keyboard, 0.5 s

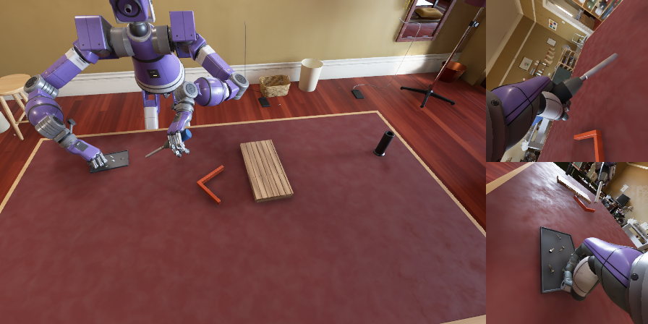R -602 791 711, -1 100 -1, 97 0 -26, 0, tips 18 40 106, 19 54 107, 6 44 71, -10 40 63. L -206 644 657, 31 84 -46, 44 30 85, 0, tips 21 -64 115, 22 -73 125, 6 -44 120, -12 -63 120. Base. Camera 789, 1 73 68, 100 -2 0

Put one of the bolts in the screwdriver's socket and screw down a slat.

R> d1 r15 w1 index -1 1 1 middle 0 0 -5 ring 0 1 -5 L> thumb -1 0 0
